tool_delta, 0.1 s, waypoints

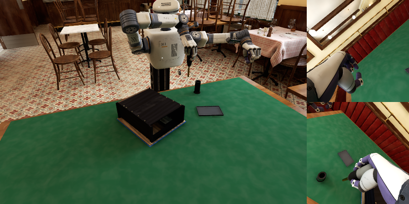R 215 394 1086, 1 100 3, 40 3 -91, 26, tips 16 23 124, 24 62 125, 7 64 125, -10 43 56, -22 42 51. L 551 418 1005, 1 86 -50, -2 50 86, 2, tips 18 -35 107, 18 -60 108, 6 -43 74, -10 -41 66, -21 -39 59. Base. Camera 1441, -2 55 83, 100 4 0

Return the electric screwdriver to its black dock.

R533494512500500466485t502524493i498489496m500487494r500500500l501499501 L500500501499501499501t500501500i500500500m500500500r500500500l500500500 B500499500
